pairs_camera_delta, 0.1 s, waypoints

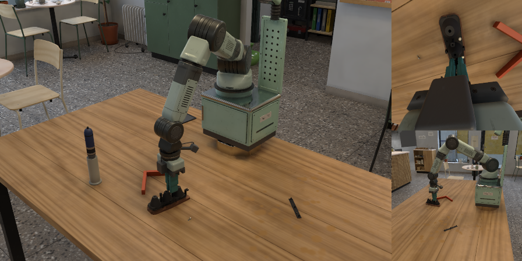R -81 194 1454, 2 89 46, -60 -35 72, 8. Camera 883, -1 -89 -45

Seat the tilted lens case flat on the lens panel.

position x=+0 y=+0 z=+0 rotation rx=+0.1 ry=+0.0 rz=-0.1 grip=-8
